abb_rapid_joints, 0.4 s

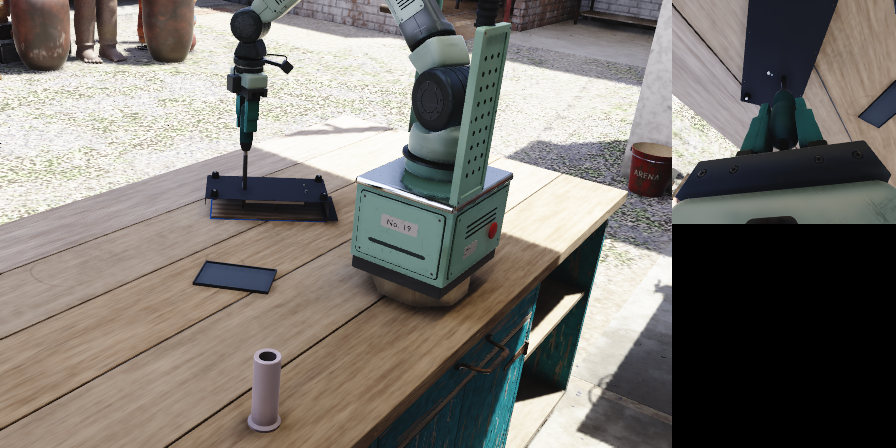R joints 20 39 29 102 -26 45 -46, 493 -20 976, 1 0 -100, -92 39 0, 30. Camera -594 1245 1478, 50 -77 -40, -82 -57 8
MoveAbsJ [19.9,39.4,29.0,101.6,-25.6,45.3,-45.5], vmax, fine, tool0;
g_MoveTo 30.1;

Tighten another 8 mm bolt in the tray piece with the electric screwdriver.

MoveAbsJ [19.6,39.8,28.6,101.8,-26.0,44.9,-45.2], vmax, fine, tool0;
g_MoveTo 0.0;
